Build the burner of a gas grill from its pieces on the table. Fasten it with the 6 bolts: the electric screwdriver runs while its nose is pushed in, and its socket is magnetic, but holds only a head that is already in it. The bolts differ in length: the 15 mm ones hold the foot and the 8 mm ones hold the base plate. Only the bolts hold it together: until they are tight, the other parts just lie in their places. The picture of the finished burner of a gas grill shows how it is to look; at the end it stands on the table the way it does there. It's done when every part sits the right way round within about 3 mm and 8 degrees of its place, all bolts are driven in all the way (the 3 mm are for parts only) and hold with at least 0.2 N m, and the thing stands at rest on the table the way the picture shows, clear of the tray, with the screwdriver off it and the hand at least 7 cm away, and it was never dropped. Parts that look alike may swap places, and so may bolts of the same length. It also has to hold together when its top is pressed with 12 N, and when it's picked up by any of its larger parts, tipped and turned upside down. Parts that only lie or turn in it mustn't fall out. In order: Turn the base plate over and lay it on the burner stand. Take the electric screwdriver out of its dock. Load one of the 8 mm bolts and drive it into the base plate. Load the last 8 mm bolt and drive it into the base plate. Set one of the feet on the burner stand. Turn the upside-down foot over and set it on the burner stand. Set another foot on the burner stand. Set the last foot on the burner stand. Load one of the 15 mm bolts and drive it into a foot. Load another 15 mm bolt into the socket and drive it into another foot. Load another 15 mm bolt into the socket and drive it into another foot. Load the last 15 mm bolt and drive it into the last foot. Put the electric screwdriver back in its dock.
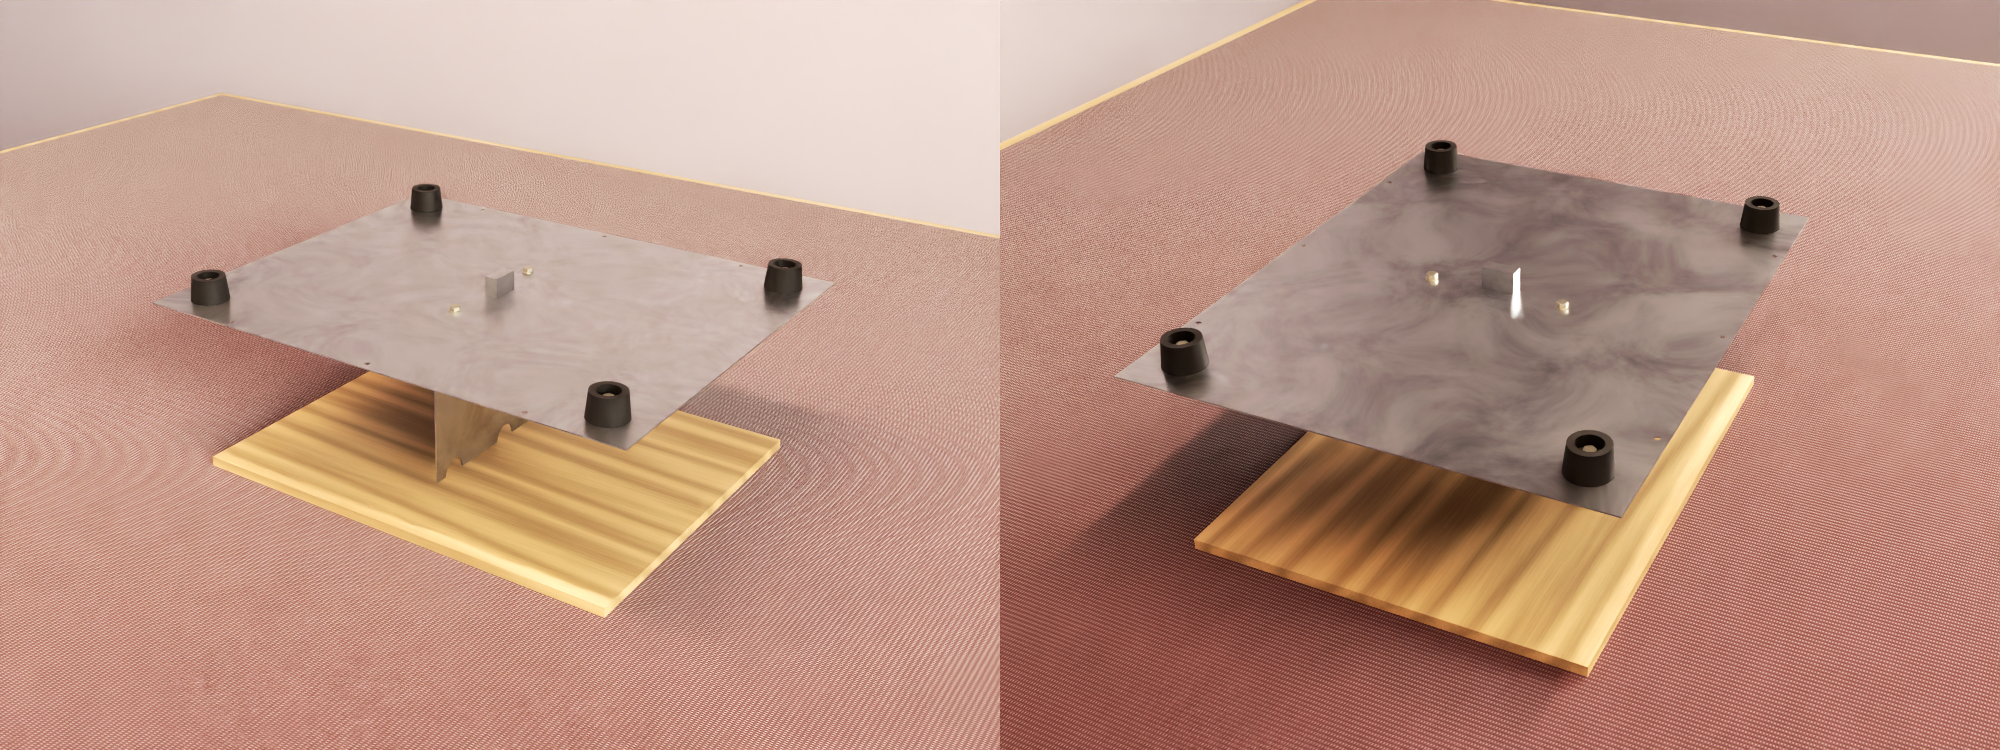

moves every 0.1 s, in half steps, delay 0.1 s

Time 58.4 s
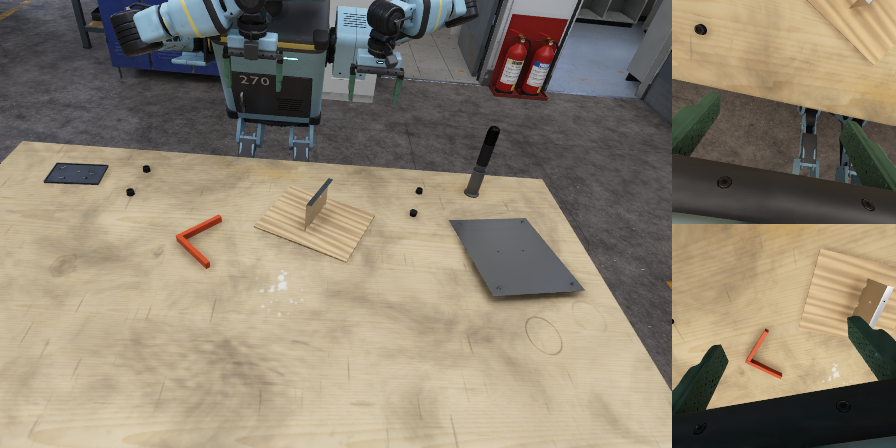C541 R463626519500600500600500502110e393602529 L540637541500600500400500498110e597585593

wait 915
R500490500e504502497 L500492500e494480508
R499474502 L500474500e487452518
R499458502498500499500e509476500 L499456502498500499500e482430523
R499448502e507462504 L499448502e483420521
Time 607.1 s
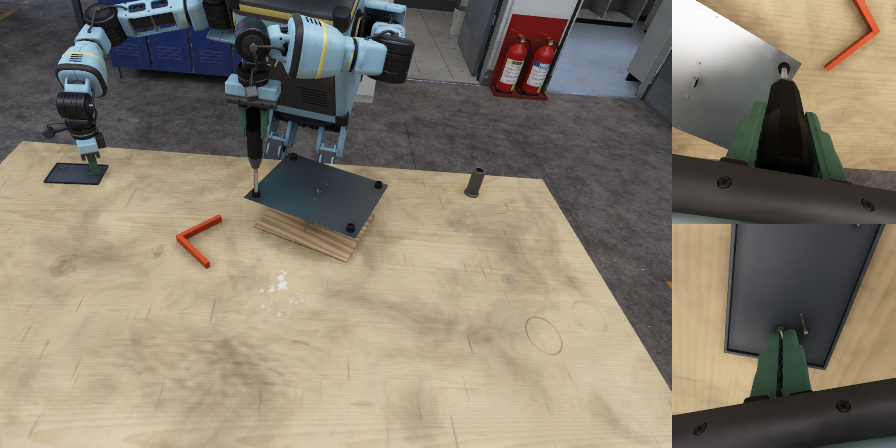C541 R344708527500600500451500587002e343624599 L468637482500600501401499512033e541593503

L500506500
L500508500
hold
hold
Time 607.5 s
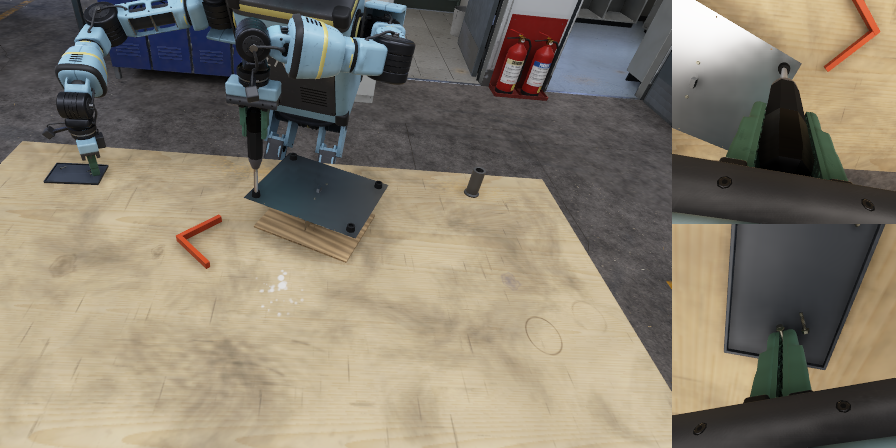C541 R344708527500600500451500587002e343624599 L468638482500600501401500512033e542594503

hold
L502506501
hold
L499506502
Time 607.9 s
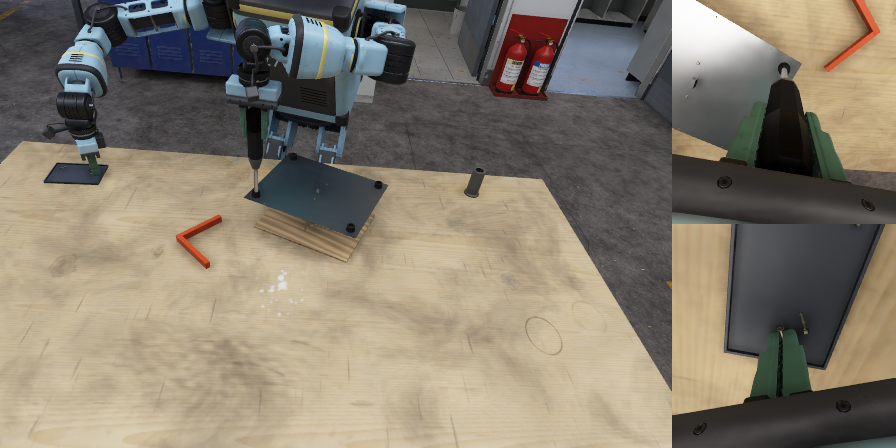C541 R344708527500600500451500587002e343624599 L468638482499600501401499512033e542594503

hold
L498506499
hold
L501506498
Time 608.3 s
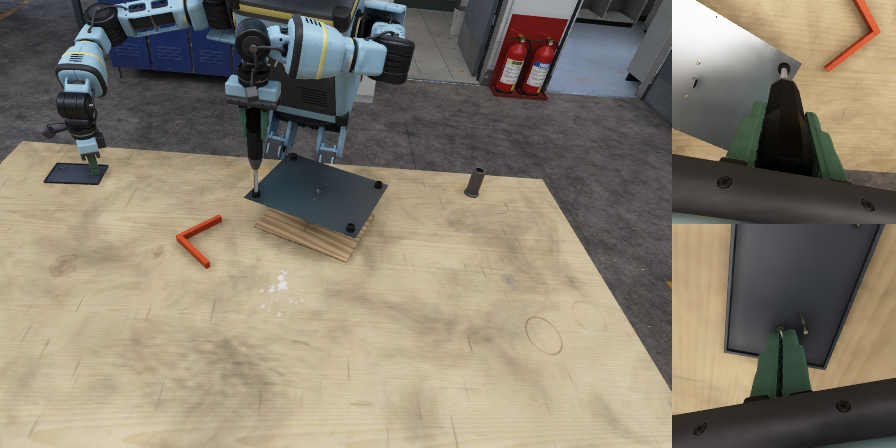C541 R344708527500600500451500587002e343624599 L468638482500600501401500512033e541594503

L503506499
hold
L502506501
hold
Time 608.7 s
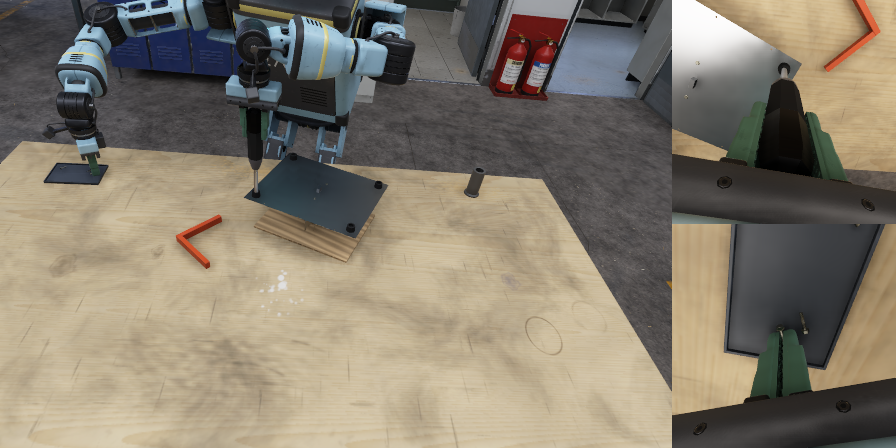C541 R344708527500600500451500587002e343624599 L468638482499600501401499512033e542594503

hold
L500506500
hold
hold
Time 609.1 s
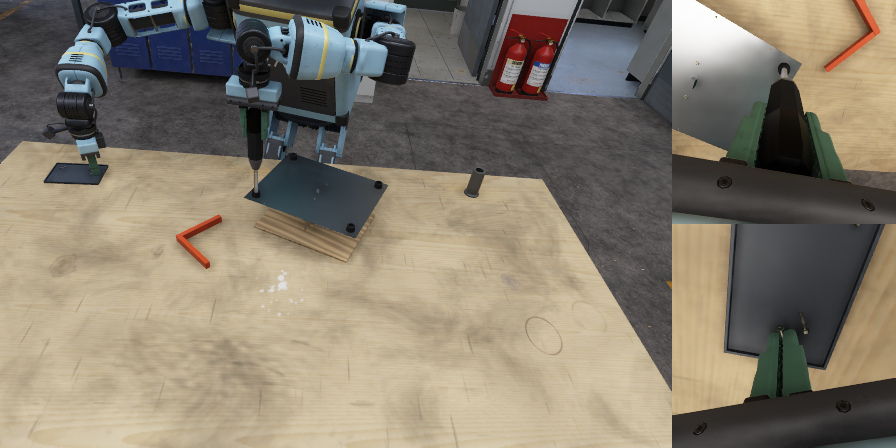C541 R344708527500600500451500587002e343624599 L468638482500600501401499512033e542594503

L500506500
hold
hold
hold
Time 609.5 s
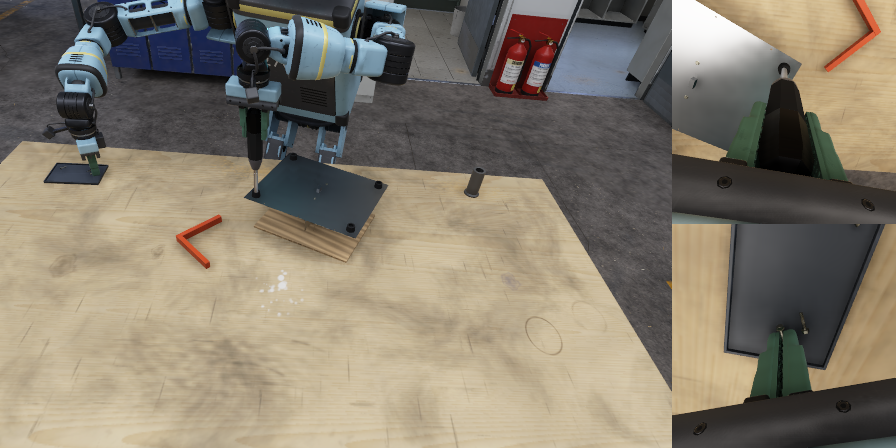C541 R344708527500600500451500587002e343624599 L468638482500600501401500512033e542594503

hold
L500506500
hold
hold
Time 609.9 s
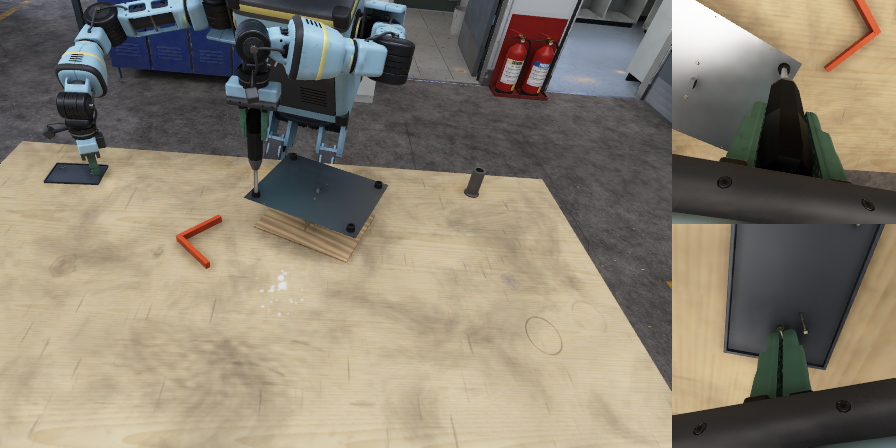C541 R344708527500600500451500587002e343624599 L468638482500600501401500512033e542594503

L500506500
hold
hold
L500506500
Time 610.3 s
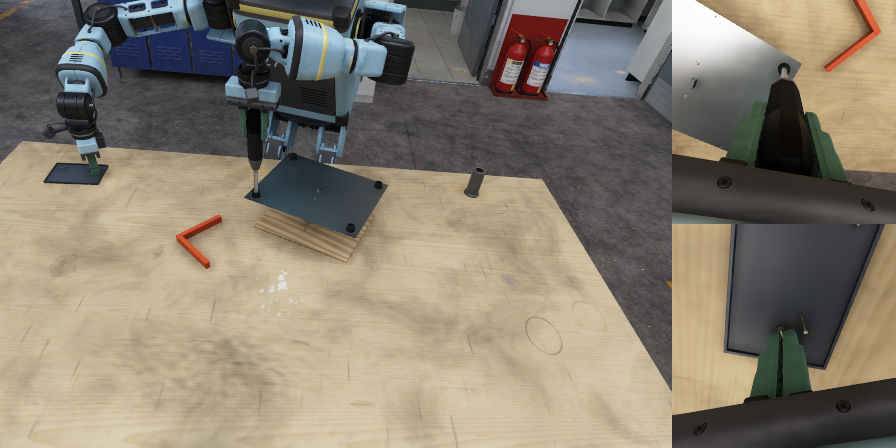C541 R344708527500600500451500587002e343624599 L468639482500600501401500512033e542594503

hold
hold
hold
L502506501
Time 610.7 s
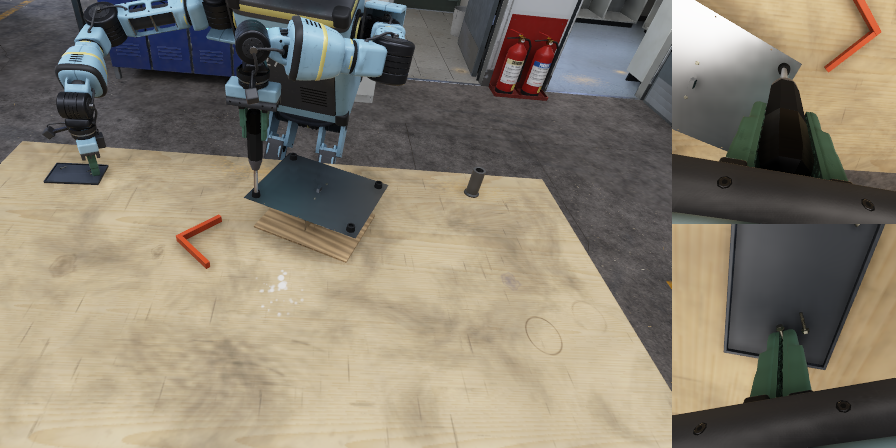C541 R344708527500600500451500587002e343624599 L468639482500600501401500512033e541594503

hold
hold
L500506500
hold
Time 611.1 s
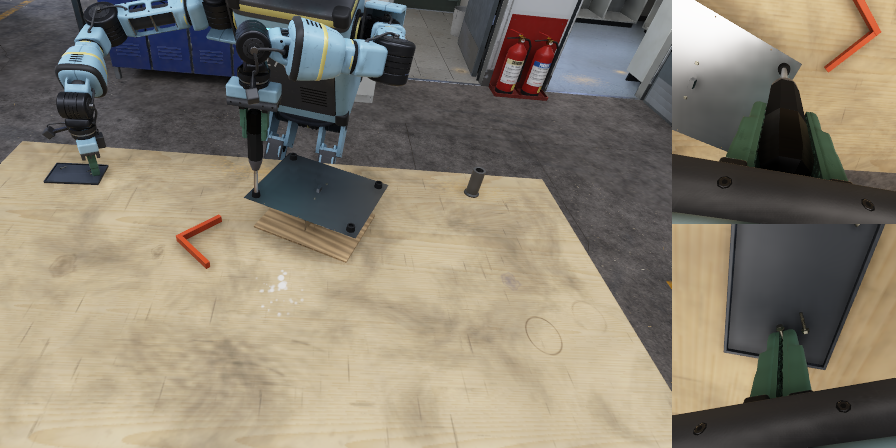C541 R344708527500600500451500587002e343624599 L468639482499600501401499512033e542594503

hold
hold
L500506500
hold
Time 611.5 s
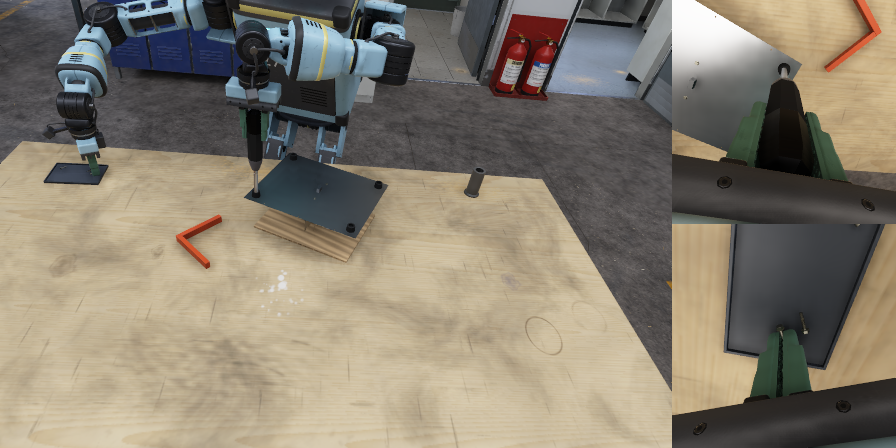C541 R344708527500600500451500587002e343624599 L468639482500600501401500512033e542594503

hold
hold
L500506500
hold
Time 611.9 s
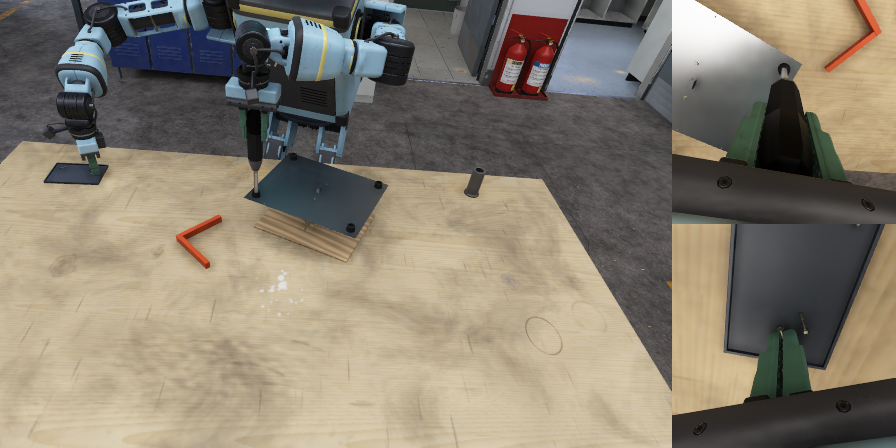C541 R344708527500600500451500587002e343624599 L468639482500600501401500512033e542594503

hold
L502506501
hold
hold
